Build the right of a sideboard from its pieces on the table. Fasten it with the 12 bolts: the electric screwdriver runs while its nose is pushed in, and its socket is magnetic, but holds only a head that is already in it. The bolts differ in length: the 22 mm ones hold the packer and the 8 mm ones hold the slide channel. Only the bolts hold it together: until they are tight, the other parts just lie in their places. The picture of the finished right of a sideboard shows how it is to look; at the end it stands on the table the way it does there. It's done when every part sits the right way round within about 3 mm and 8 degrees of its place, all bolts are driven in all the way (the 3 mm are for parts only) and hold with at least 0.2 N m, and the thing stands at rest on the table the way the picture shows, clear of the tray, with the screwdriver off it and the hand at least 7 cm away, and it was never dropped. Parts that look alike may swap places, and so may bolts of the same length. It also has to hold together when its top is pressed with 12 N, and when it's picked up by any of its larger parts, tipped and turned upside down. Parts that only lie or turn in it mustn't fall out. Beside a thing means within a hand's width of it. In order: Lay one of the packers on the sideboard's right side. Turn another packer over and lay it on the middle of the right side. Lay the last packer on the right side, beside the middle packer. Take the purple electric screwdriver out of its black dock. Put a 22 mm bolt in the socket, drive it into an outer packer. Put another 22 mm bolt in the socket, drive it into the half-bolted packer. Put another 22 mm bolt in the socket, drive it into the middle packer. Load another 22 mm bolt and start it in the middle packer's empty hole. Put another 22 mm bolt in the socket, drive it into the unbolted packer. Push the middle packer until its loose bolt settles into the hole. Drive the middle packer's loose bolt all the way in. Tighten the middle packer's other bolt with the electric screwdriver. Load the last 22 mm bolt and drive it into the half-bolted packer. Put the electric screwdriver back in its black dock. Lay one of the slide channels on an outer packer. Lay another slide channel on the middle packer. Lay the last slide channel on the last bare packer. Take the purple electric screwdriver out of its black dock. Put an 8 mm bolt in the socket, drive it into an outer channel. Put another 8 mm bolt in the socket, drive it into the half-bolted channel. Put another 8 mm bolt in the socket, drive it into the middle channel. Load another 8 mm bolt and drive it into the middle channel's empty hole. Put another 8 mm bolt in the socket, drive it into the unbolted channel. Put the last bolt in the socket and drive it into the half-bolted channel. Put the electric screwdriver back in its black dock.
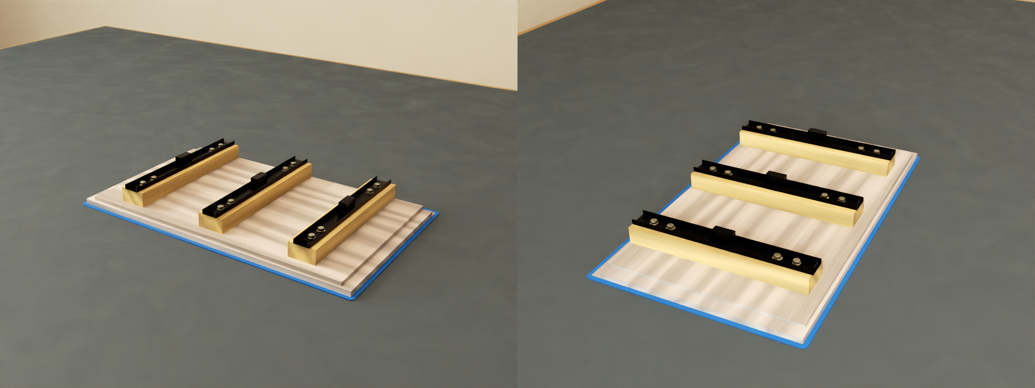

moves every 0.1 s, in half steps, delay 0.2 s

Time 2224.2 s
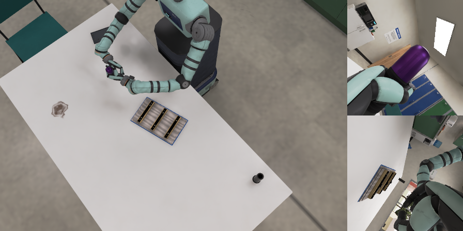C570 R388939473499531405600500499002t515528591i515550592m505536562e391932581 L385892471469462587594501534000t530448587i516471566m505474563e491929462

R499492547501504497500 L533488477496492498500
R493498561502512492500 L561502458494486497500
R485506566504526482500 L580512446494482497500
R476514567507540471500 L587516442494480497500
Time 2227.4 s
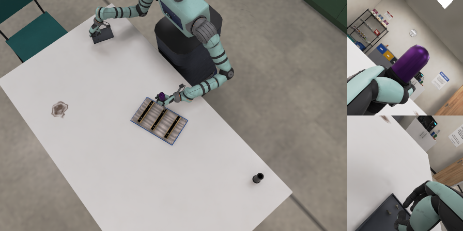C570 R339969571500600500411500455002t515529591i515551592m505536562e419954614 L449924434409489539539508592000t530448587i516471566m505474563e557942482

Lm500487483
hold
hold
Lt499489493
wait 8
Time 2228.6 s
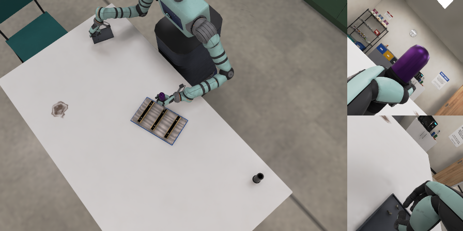C570 R339969571500600500411500455002t515529591i515551592m505536562e419954613 L449924434409489539539508592000t530448587i516471566m505474563e557942482

hold
hold
hold
hold
hold
Lt498489493
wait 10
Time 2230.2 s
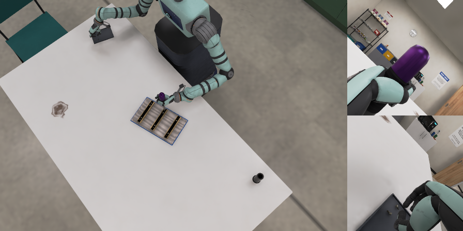C570 R339969571500600500411500455002t515529591i515551592m505536562e419954613 L449924434409489539539508592000t530448587i516471566m505474563e557942482

hold
hold
hold
Lm500486484
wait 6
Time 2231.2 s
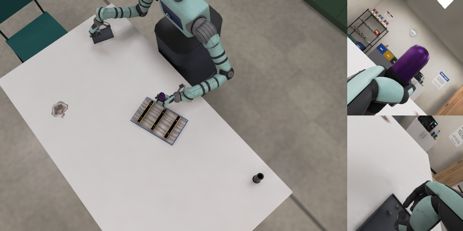C570 R339969571500600500411500455002t515529591i515551592m505536562e419954613 L449924434409489539539508592000t530448587i516471566m505474563e557942482

hold
hold
Lm500487483
Lt497489493
Li500492476
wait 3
Li501492476
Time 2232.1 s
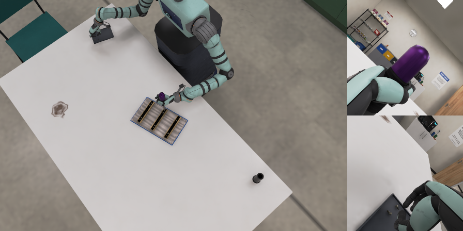C570 R339969571500600500411500455002t515529591i515551592m505536562e419954613 L449924434409489539539508592000t529448587i516471566m504474563e557942482

hold
Lt499489493
hold
hold
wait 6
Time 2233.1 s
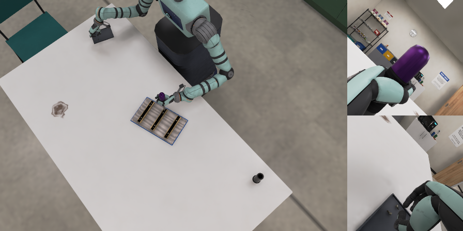C570 R339969571500600500411500455002t515529591i515551592m505536562e419954613 L449924434409489539539508592000t530448587i516471566m504474563e557942482

hold
Li501492476m501487483
hold
hold
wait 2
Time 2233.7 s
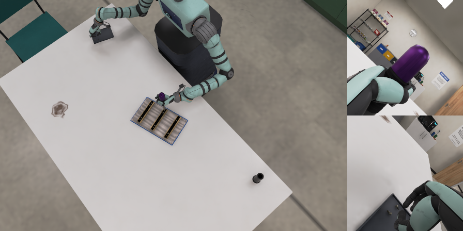C570 R339969571500600500411500455002t515529591i515551592m505536562e419954613 L449924434409489539539508592000t530448587i516471566m505474563e557942482

Lm500487483
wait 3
L501498502
L498506501
L497510499
R501498502 L498510501
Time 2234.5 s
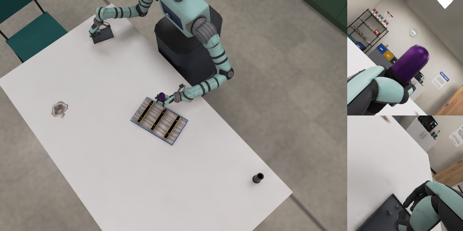C570 R339969571500600500411500455002t515529591i515551592m505536562e419954613 L449926434409489539539508592000t530448587i516471566m505474563e557943483

L499508503
hold
hold
hold
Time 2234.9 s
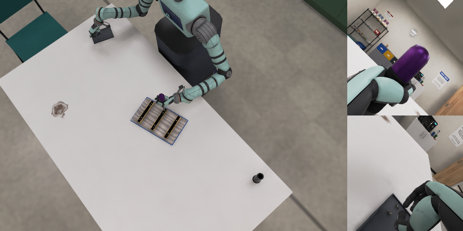C570 R339969571500600500411500455002t515529591i515551592m505536562e419954613 L448928434409489539539508592000t530448587i516471566m505474563e555945485

Lm499487483
hold
hold
hold
hold
hold
Lm501487483
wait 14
Lm500487482
hold
hold
hold
hold
hold
hold
hold
Lm499487483
hold
L501498502
L502502503
L504502502m500487483
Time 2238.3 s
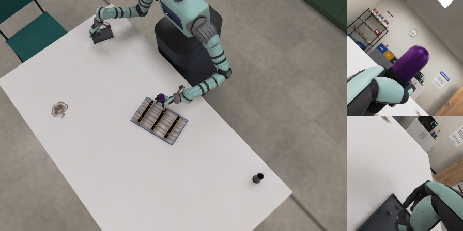C570 R339969571500600500411500455002t515529591i515551592m505536562e419954614 L448928434409489539539508592000t530448587i516471566m504474563e555945485

L503500501
L501500502
Lm501487483
L501498502
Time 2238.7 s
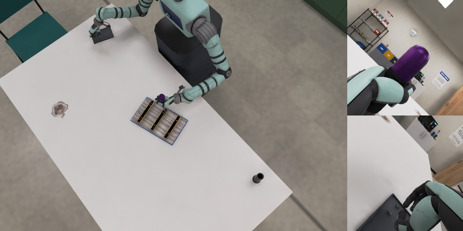C570 R339969571500600500411500455002t515529591i515551592m505536562e419954613 L449929434409489539539508592000t530448587i516471566m504474563e554946486

hold
hold
hold
hold
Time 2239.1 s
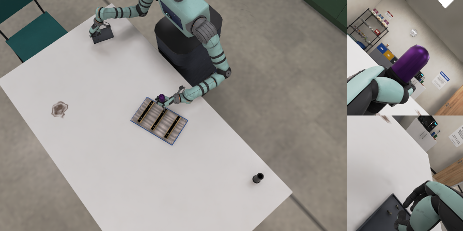C570 R339969571500600500411500455002t515529591i515551592m505536562e419954613 L449929434409489539539508592000t530448587i516471566m505474563e554946486

hold
hold
hold
hold
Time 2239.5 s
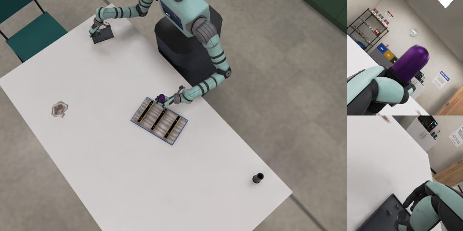C570 R339969571500600500411500455002t515529591i515551592m505536562e419954613 L449930434409489539539508592000t530448587i516471566m505474563e554946486

hold
hold
hold
hold
